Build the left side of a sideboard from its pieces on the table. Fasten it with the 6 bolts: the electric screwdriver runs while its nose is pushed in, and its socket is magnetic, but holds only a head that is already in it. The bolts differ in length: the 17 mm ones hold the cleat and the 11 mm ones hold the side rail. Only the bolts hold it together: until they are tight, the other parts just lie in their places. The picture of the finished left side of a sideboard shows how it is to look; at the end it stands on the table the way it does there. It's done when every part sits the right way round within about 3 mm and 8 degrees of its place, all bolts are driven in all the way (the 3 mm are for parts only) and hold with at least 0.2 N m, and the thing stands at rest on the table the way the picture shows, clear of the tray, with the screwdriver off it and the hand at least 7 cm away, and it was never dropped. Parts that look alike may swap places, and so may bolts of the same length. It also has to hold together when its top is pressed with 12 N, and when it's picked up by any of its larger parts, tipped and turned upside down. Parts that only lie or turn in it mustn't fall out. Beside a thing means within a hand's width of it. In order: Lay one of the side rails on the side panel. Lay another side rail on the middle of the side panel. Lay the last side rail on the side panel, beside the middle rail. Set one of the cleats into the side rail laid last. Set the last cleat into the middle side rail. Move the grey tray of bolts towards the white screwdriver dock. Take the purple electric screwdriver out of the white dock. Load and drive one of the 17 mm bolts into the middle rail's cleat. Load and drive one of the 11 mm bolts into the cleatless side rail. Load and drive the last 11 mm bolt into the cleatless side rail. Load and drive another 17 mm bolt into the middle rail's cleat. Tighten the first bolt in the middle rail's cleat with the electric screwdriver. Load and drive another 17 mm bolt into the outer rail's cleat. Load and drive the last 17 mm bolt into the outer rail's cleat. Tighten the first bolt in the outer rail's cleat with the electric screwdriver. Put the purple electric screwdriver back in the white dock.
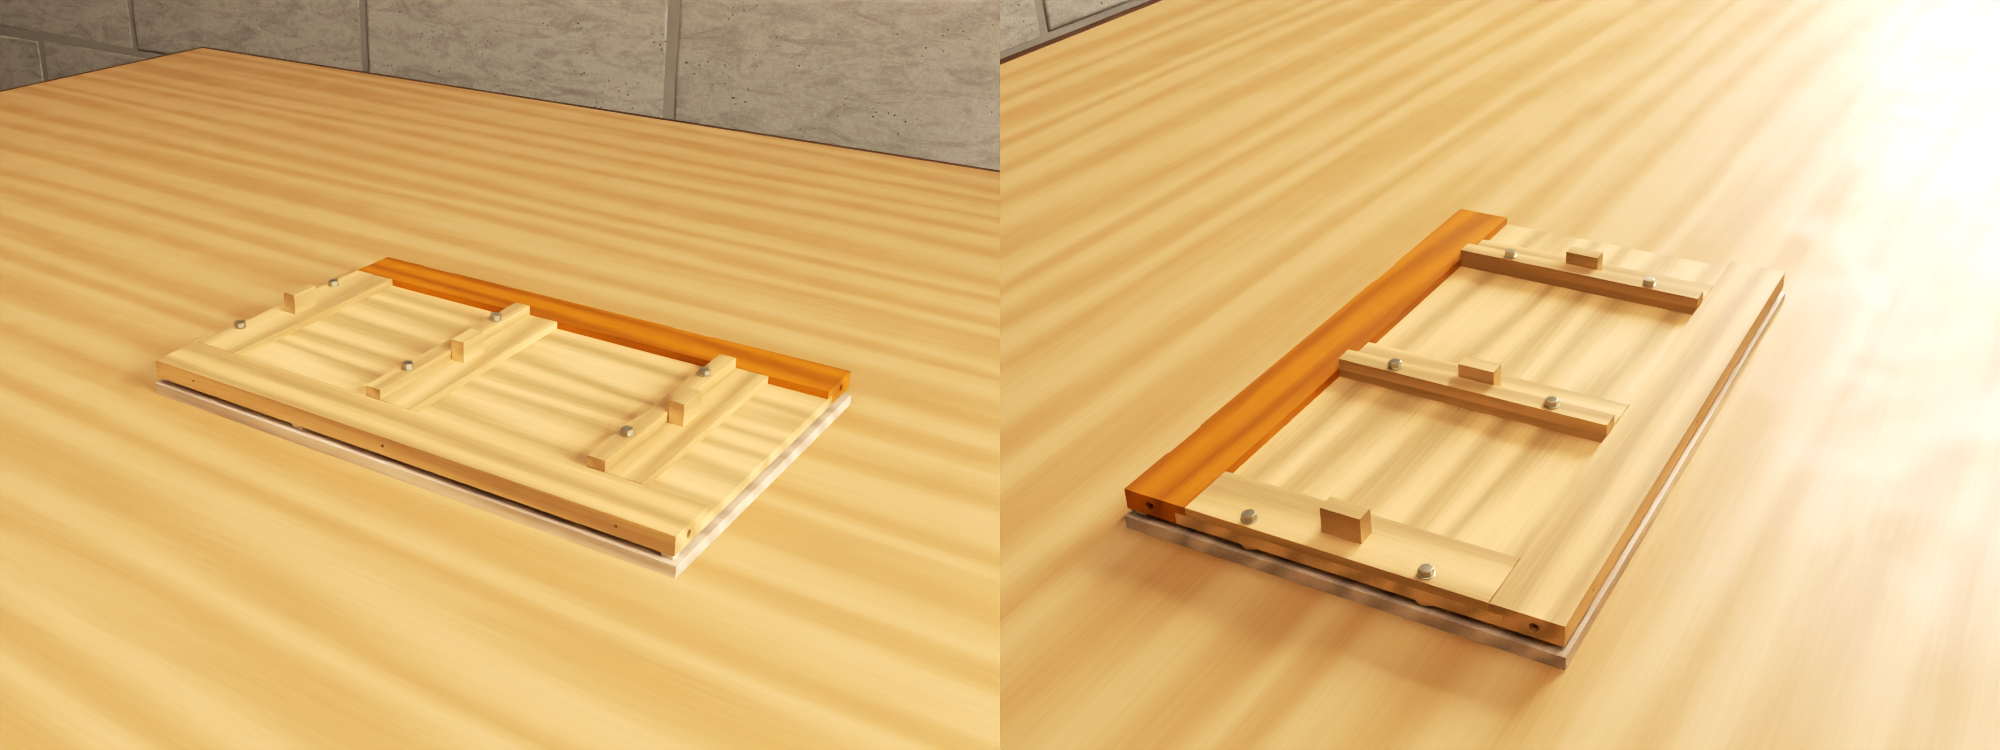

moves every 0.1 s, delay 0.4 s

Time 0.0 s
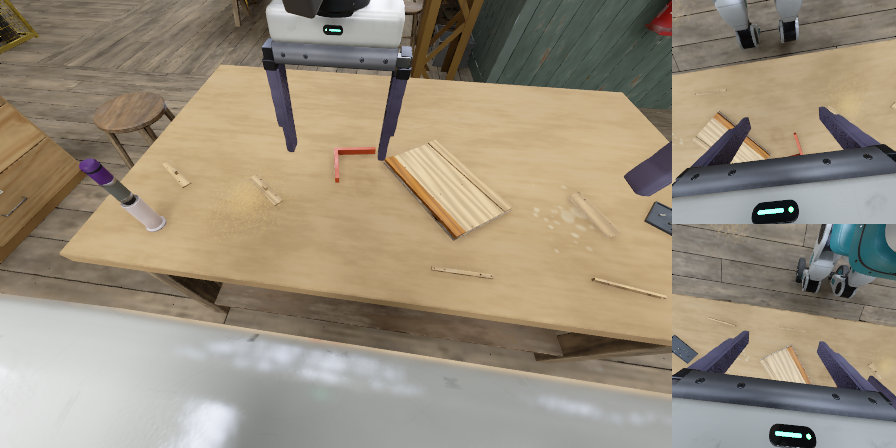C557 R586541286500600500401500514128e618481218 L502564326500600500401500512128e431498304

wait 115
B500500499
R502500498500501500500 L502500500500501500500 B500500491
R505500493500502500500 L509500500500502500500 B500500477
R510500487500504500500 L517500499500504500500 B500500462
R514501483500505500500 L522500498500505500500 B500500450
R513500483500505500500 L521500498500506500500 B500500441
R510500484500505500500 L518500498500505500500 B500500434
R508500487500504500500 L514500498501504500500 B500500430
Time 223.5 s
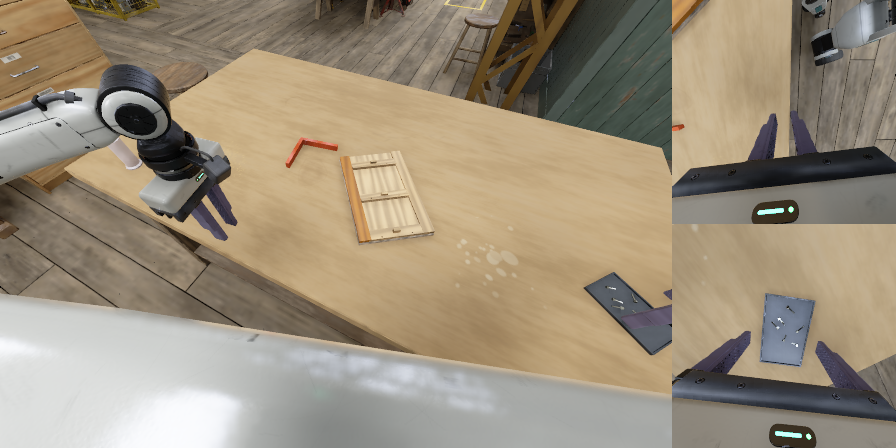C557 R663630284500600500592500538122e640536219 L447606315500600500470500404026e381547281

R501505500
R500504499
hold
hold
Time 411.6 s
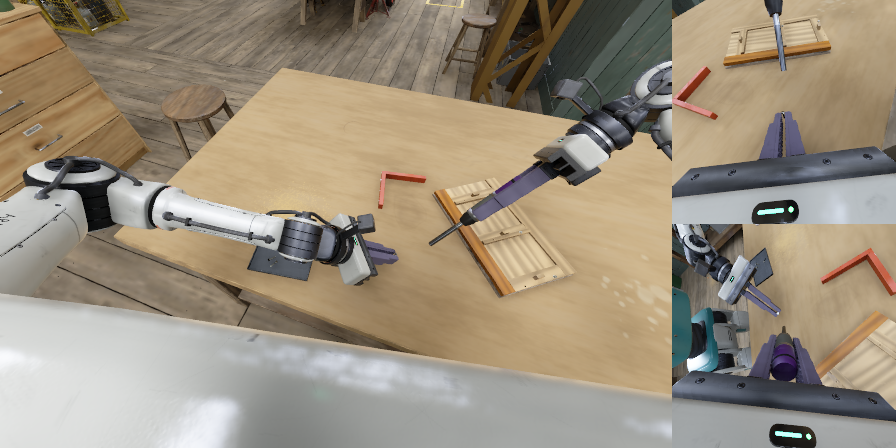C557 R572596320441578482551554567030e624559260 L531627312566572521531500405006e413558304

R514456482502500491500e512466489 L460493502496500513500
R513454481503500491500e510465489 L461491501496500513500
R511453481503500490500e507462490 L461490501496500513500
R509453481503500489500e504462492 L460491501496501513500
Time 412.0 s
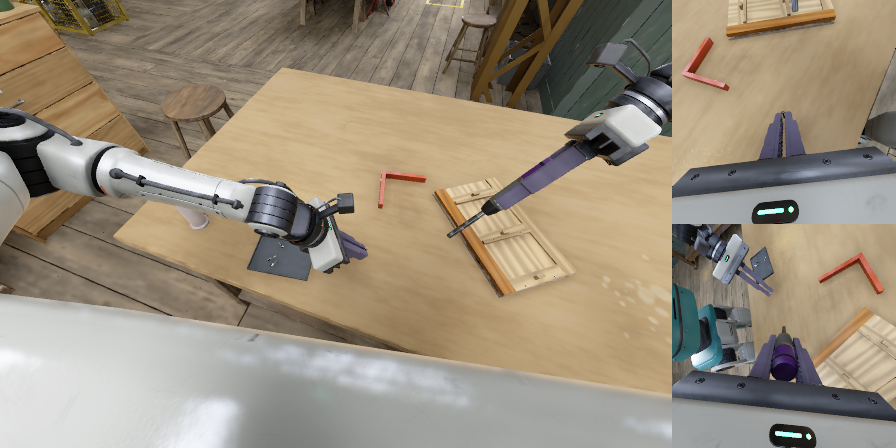C557 R578581317448584484555547569030e629547258 L514623312551585517531501405006e406544304

R507464480503500486500e503465490 L460491502496500513500e490482494
R505488478505500481500e503474487 L461493502496500514500
R501511481505500480500e502485487 L464498502495500514500
R495531487504499485500 L471507502495500515500e508494505
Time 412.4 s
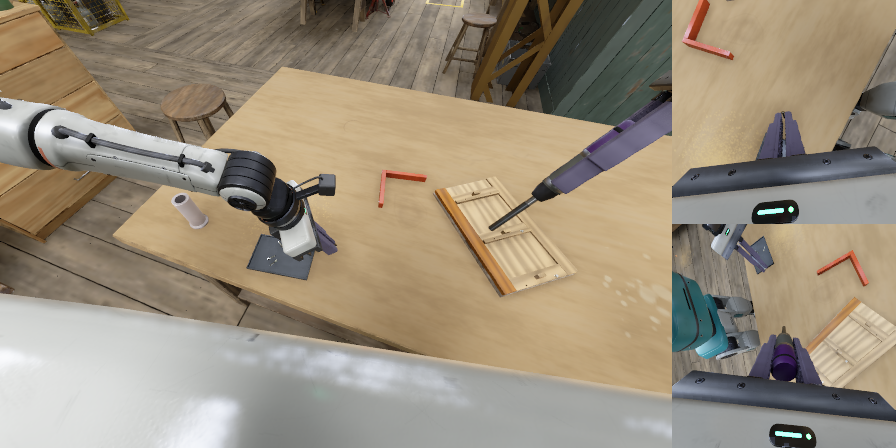C557 R583562309461592489562534571030e633532253 L496621313534593511530501405006e401534302

R492541493503500490500 L480517501496500514500
R492537497502500492500 L490520501498500510500
R493526499501500495500 L495519499499500506500
R495517499501500497500 L498514499499500503500
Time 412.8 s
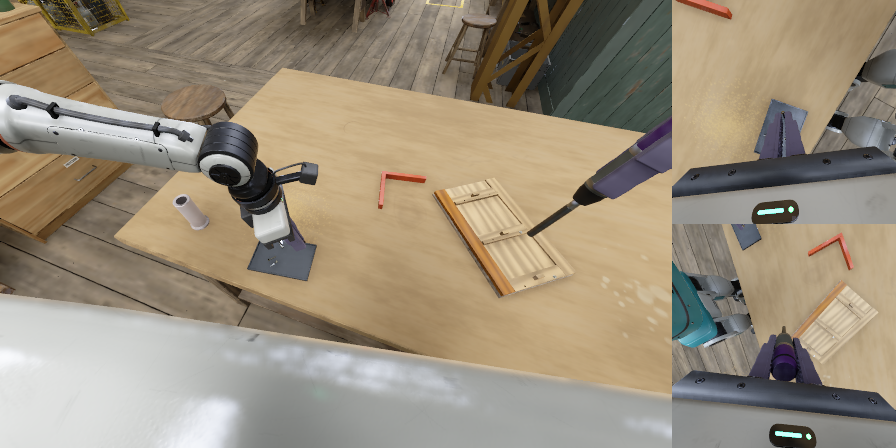C556 R585559301488599497568510572030e634523248 L480618314514599505530500405006e400529301

R498510499501500498500 L500508499
hold
hold
L500500500
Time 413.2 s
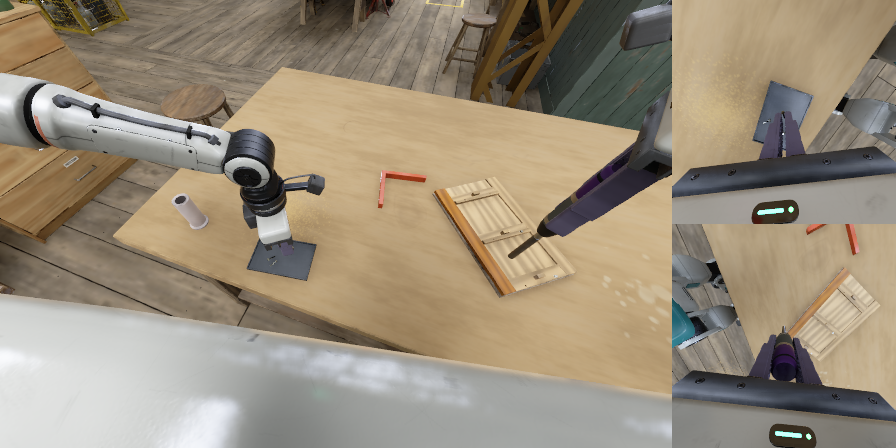C557 R581574299499600500569501573030e634526249 L476626313501600501530500405006e406532304

hold
hold
L500502500
L500504500
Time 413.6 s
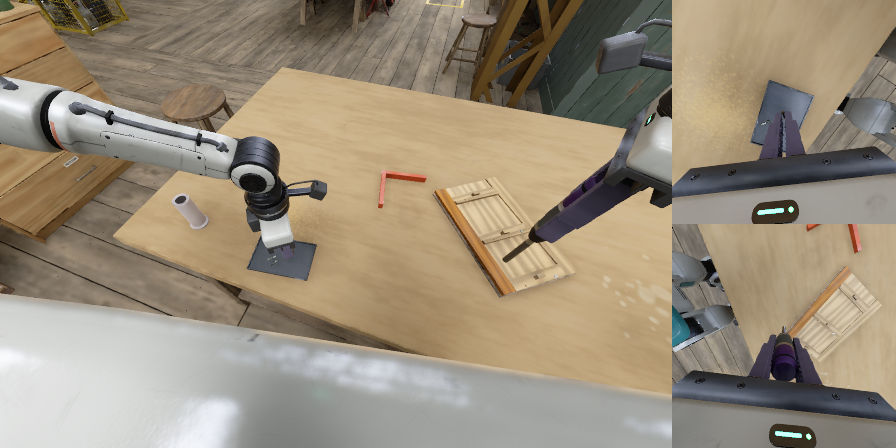C557 R581575299500600500569500573030e634527250 L476628313500600500530500405006e406532304

L500505500
L500505500
L500506501
L500506501
L500506501
L500506501
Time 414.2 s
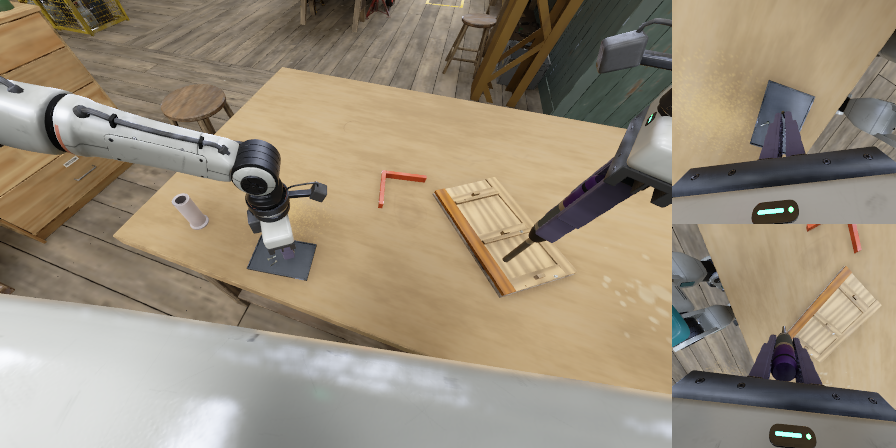C557 R581575299500600500569500573030e634527250 L476629313500600500530500405006e406533305

L501506500
L501505500
L501505500
L500504500
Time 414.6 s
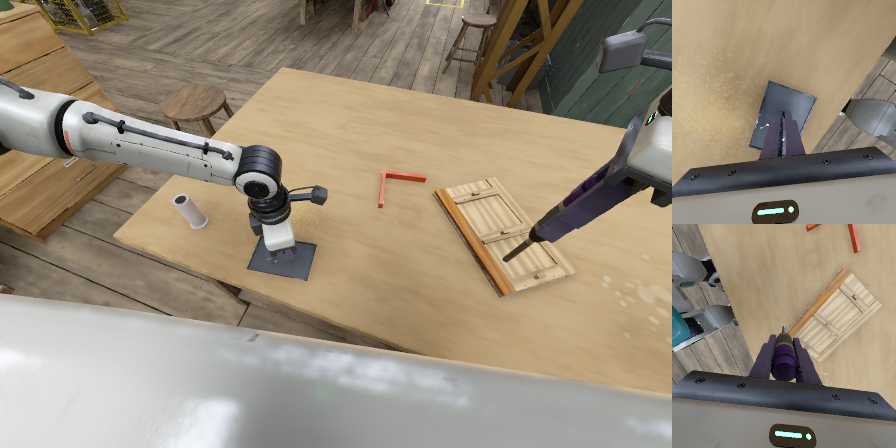C557 R581575299500600500569500573030e634527250 L476632314500600500530500405006e407535305

L500503500
L500502500
L500502500
L500502500
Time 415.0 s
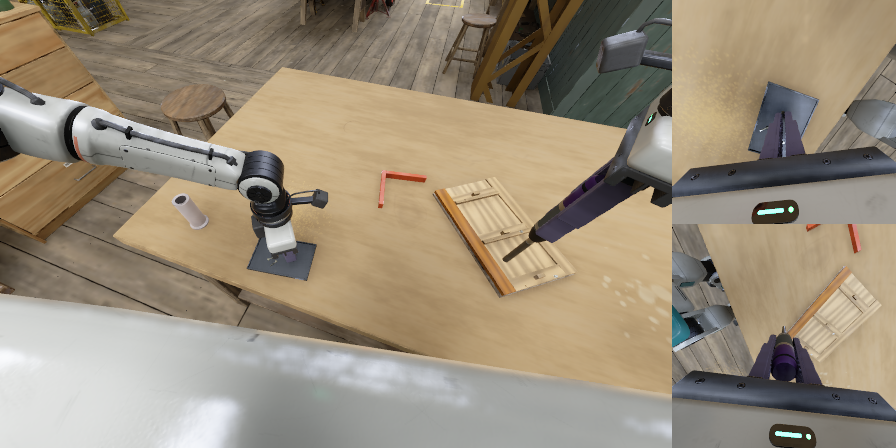C557 R581575299500600500569500573030e634527250 L476634314500600500530500405006e407536305

L500502499
L500500500
hold
hold
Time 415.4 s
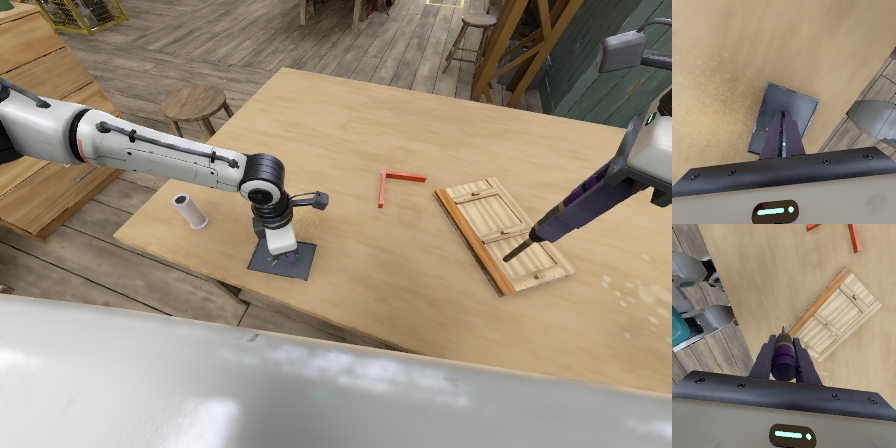C557 R581575299500600500569500573030e634527250 L476635314500600500530500405006e408537305

hold
hold
hold
hold
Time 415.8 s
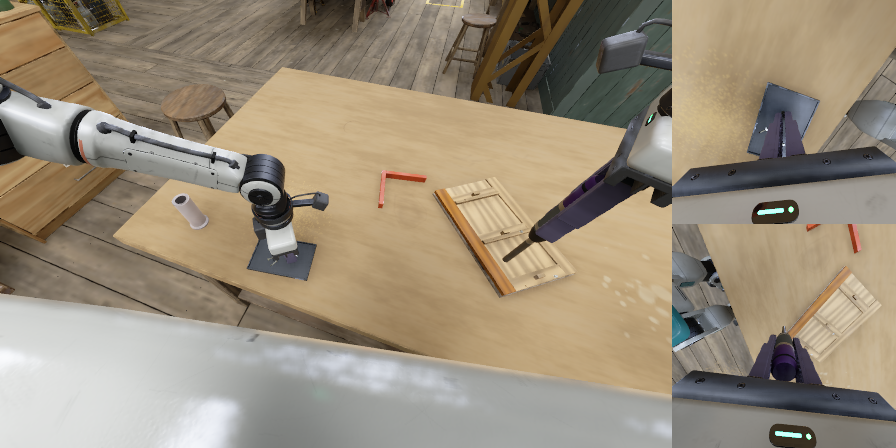C557 R581575299500600500569500573030e634527250 L476635314500600500530500405006e408537305

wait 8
L500500500500500500515
L500500500500500500508
hold
hold
hold
hold
hold
hold
L499496500
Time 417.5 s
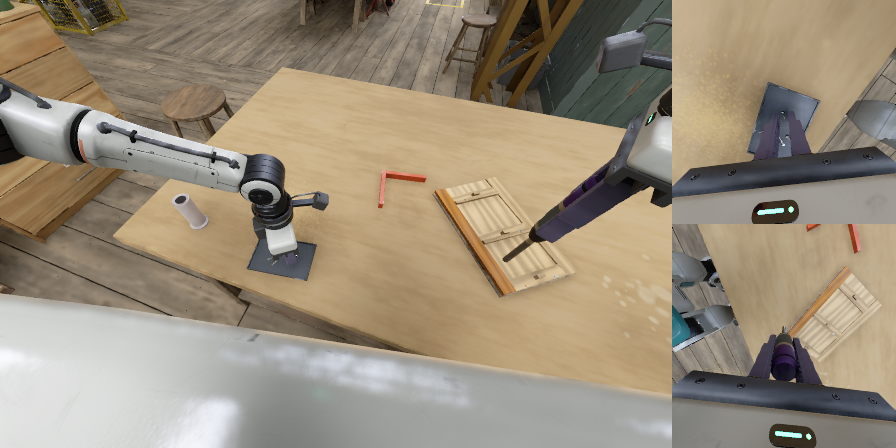C557 R581575299500600500569500573030e634527250 L476635314500600500530500405014e408537305

L498489500
L497482500500495500540
L495479498500484500540
L492479497500475500540
L489480496500470500540
L488482496500470501540
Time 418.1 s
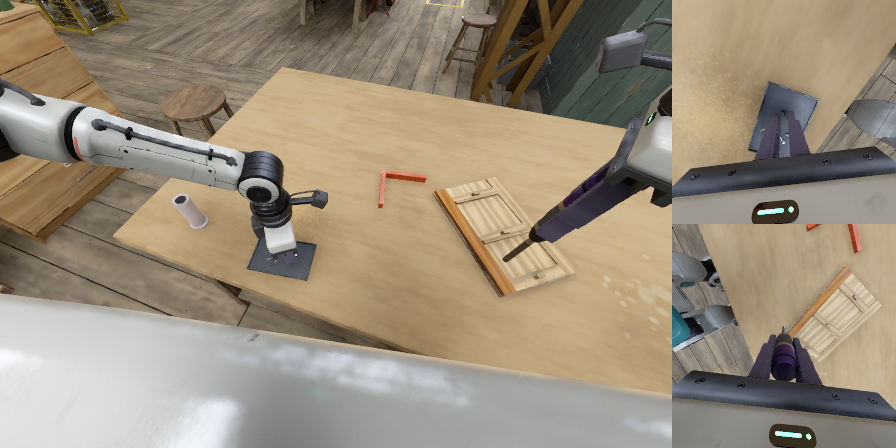C557 R581575299500600500569500573030e634527250 L475632314500600500531500405014e406535305

L489487496500474501540
L491491496500479500540e491494494
Re500500500 L493498497500486500540
L496503497500492500524e498500498
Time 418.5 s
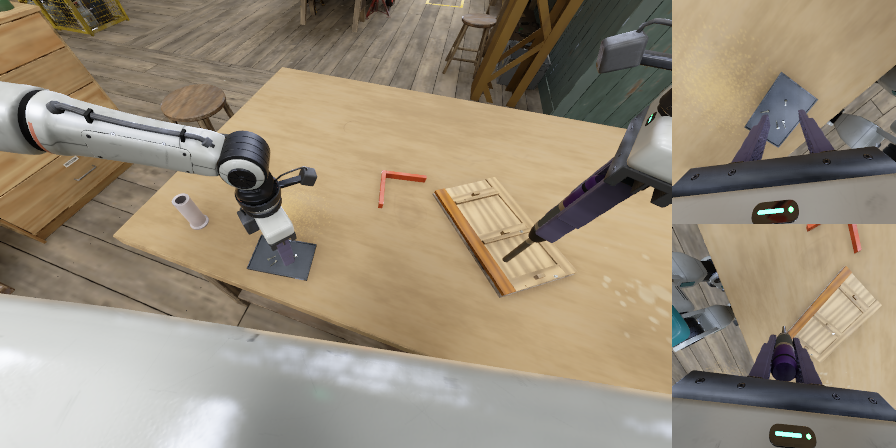C557 R581575299500600500569500573030e634527250 L472623313500600501565501424055e400531301

hold
hold
hold
hold
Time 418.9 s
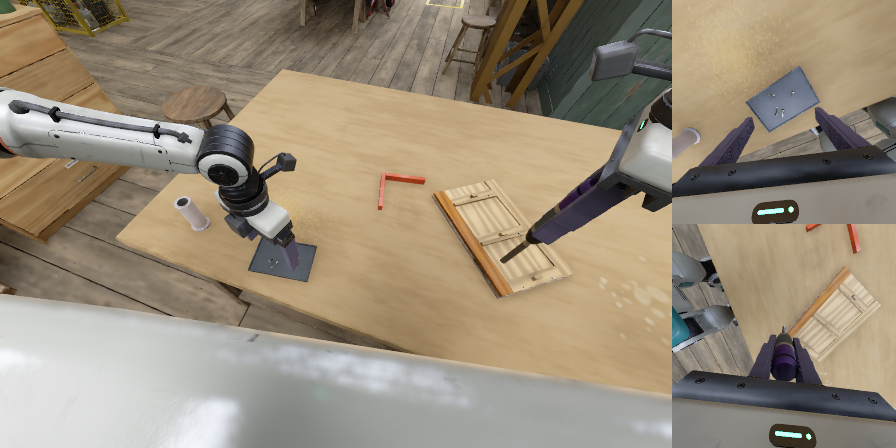C556 R581576299500600500569500573030e634527250 L468621311500600501584501445128e397531299

hold
hold
hold
hold
hold
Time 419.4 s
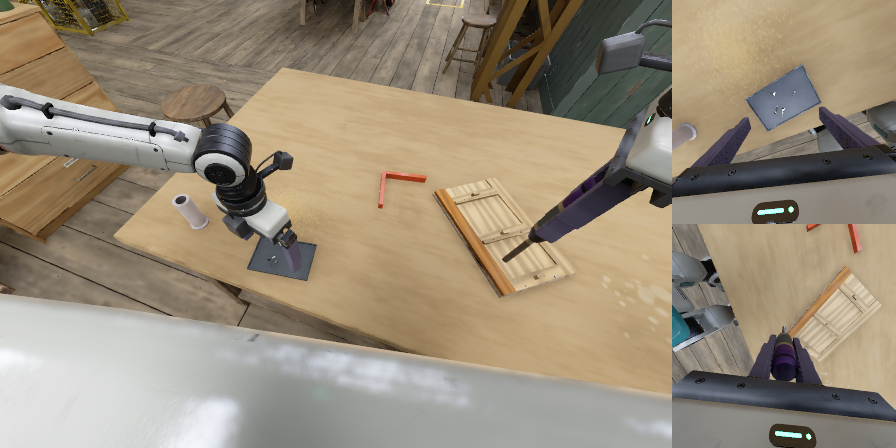C557 R581576299500600500569500573030e634527250 L468621311500600501584501446128e397530299

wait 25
L500499500500500500460
L501495501500504500460
L503492501500509500460
L508501502500518500500
L513513504500527500500
L514519505500529500460
L513519504500527500460
L508516503500520500460
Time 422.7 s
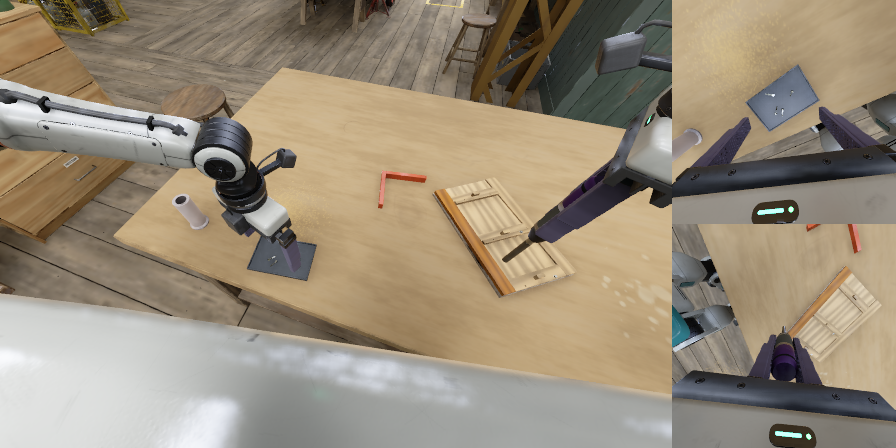C556 R581576299500600500569500573030e634527250 L470619312500600501575501434107e398530300

L504513501500513500460
L501507500500506500476
L500502500
hold
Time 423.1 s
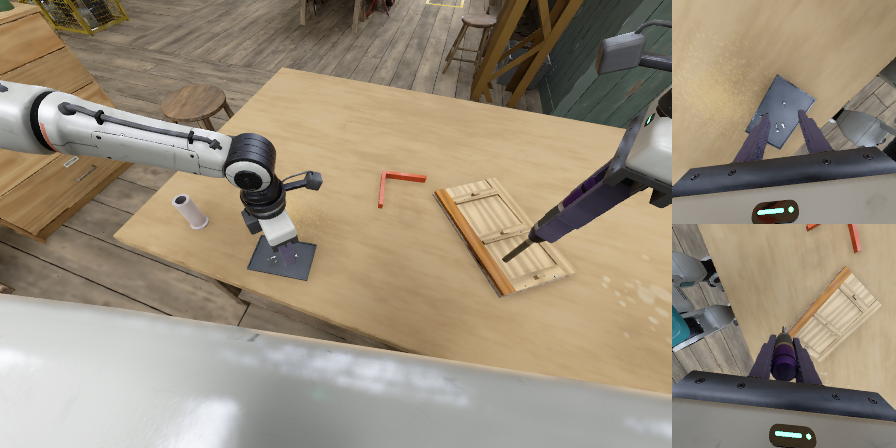C557 R581576299500600500569500573030e634527250 L475627313499600501544501410034e405534304

hold
hold
L500500500
hold
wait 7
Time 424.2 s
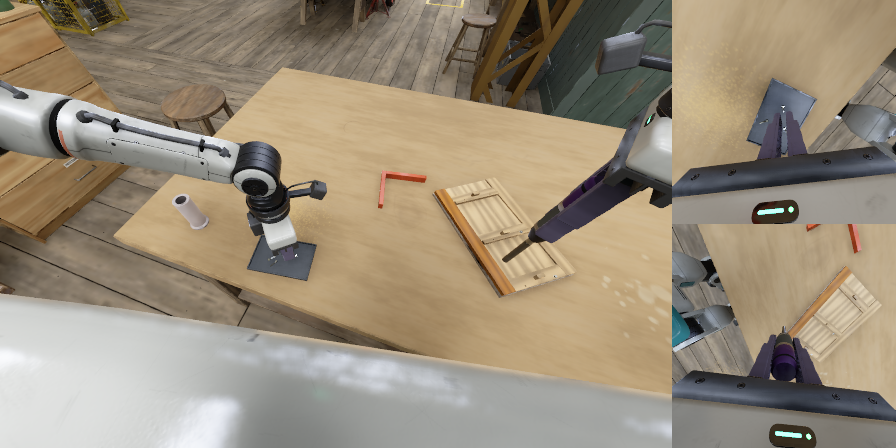C557 R581576299500600500569500573030e634527250 L475629313499600501539501408009e406535304

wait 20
L500502500500499499500
L500505500500498499500
L500506500500497500500
L500506500500497500500
L500506499e502500501
L500505500500499500500
L500505501
L500506500
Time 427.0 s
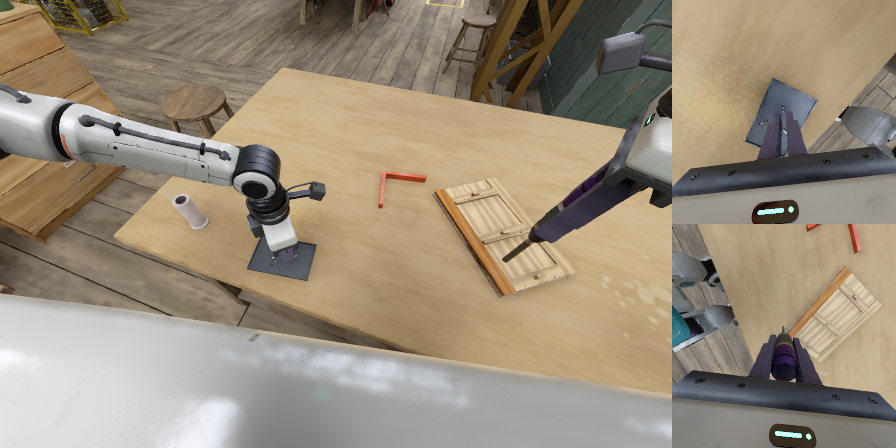C557 R581576299500600500569500573030e634527250 L475631313500600501542501409009e406536304

L500505500
L500504500
hold
L500501499
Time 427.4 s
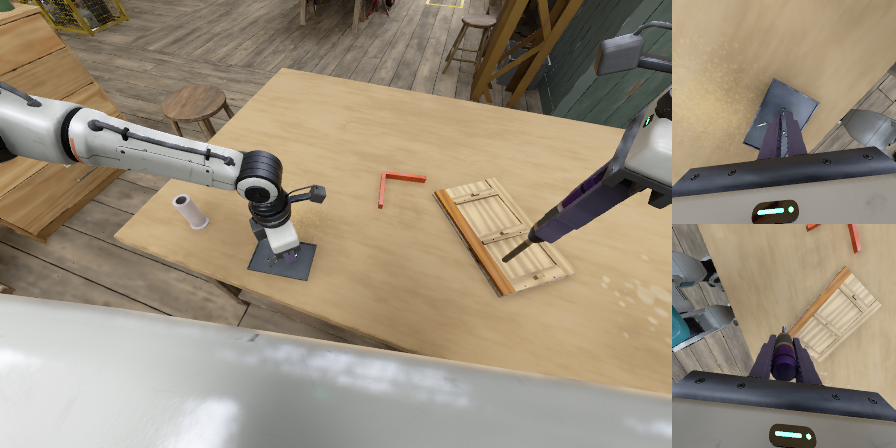C557 R581576299500600500569500573030e634527249 L475634313500600500543500410009e406537305

L500501499
L500502500
hold
L500500500
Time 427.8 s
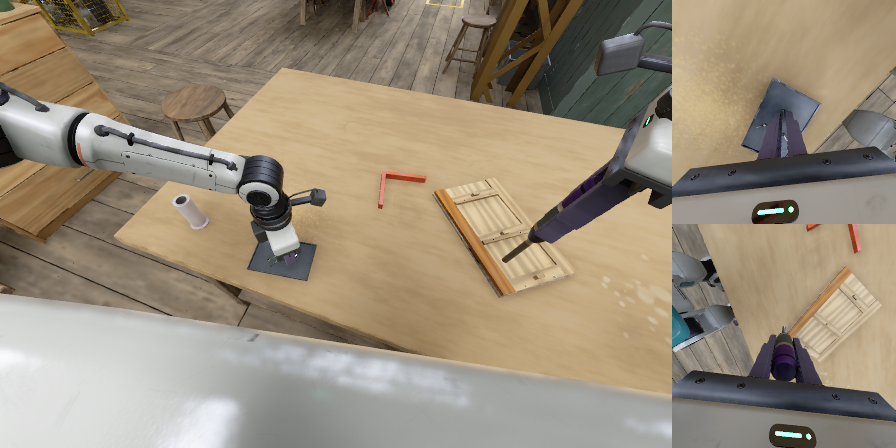C557 R581576299500600500569500573030e634527249 L475636313500600501543501410009e407538305

hold
hold
hold
hold
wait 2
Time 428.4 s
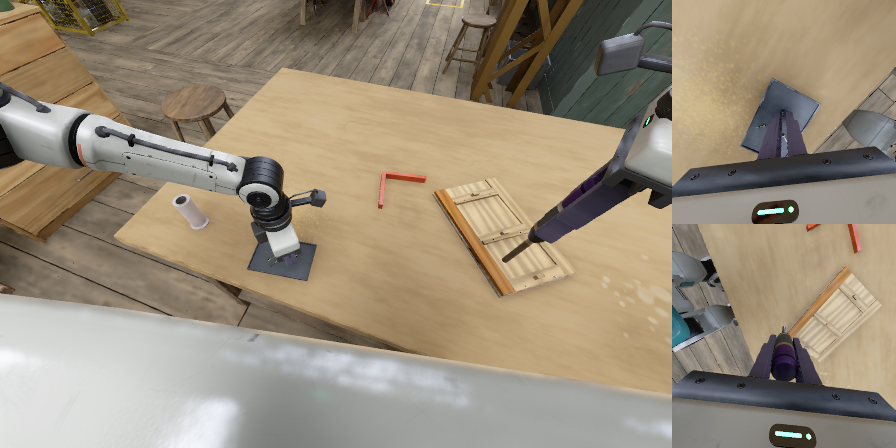C557 R581576299500600500569500573030e634527249 L475636313500600501543500410009e407538305

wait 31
L500501500500500500491
hold
hold
hold
hold
hold
R499500501500500501500 L500499500
R496502505499500504500 L500491500501500498500
R492504510498500507500 L504483501502501495500
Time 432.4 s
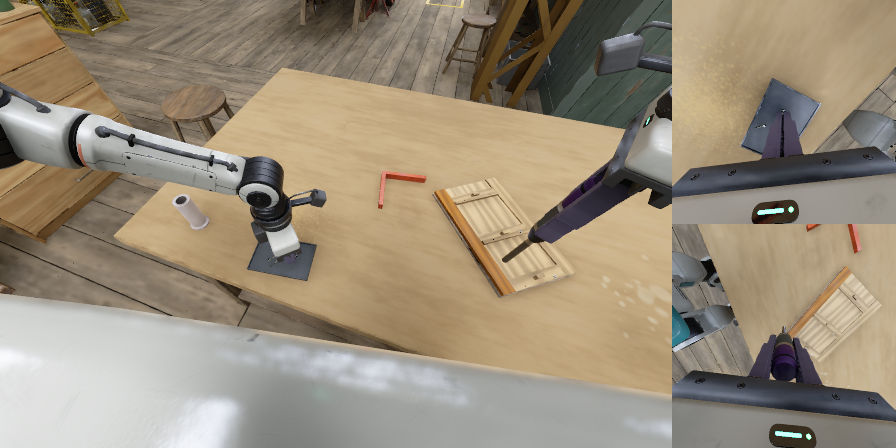C557 R581576299500600500569500573030e634527250 L476636313500600501543501410002e407538305

R485508515496500512500 L518481501503502489500
R479512521495500517500 L533483501505503483500
R476515525495500520500 L543490502507503481500
R475517526495500521500 L548497502507503481500
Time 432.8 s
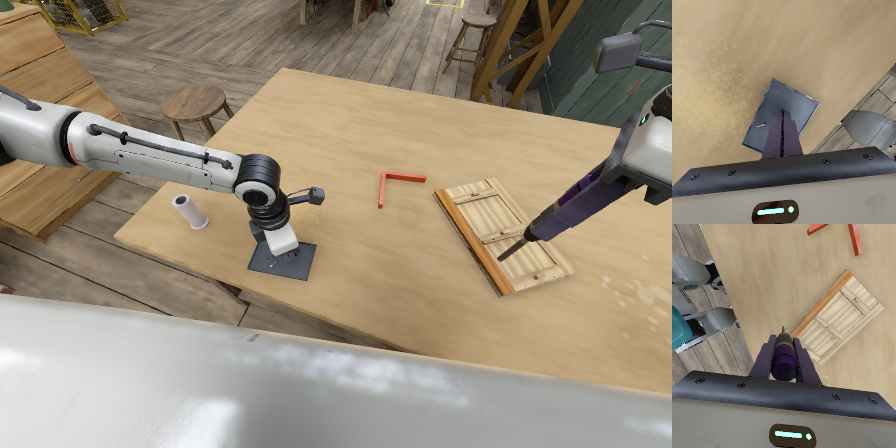C557 R579577301495600498568505573030e634528250 L476632313504600502543501410002e404536304

R475518526495500521500 L550500501507504481500
R475519526495500521500 L549501500507504480500
R474520523495501521500 L548501500507503481500
R474520519495501519500 L545499501507502482500
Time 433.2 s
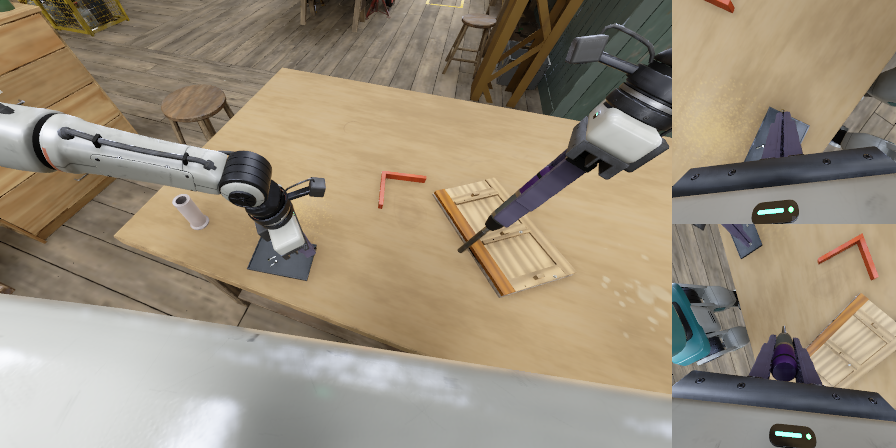C556 R569584311466593489563531571030e631534256 L494627314530595511538498408002e402539302

R477519516496500517500 L540494502507502484500
R480516512497500514500 L532491502506502487500
R485513506499500508500 L522490503503501492500
R490509500500500503500 L512491502501500496500
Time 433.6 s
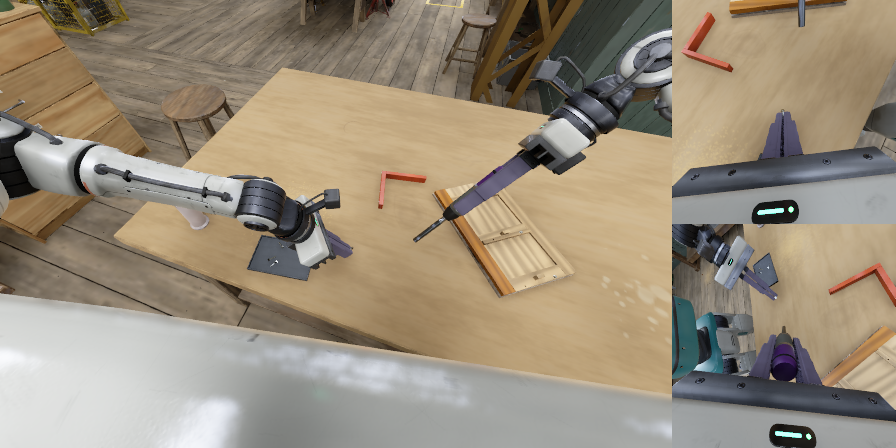C557 R558594321439577481549556567030e626543264 L514627314555581518533498406002e405550302

R496504498 L505495500501500498500
R499501499
L500500500
R500499500499500501500
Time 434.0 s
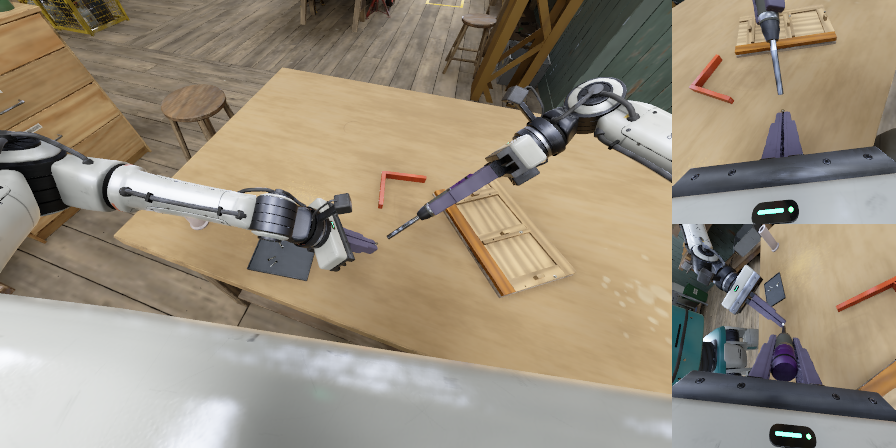C557 R551600324429567479541564565030e622550268 L525623315566572521531499405002e408555302

R500499500
hold
hold
hold
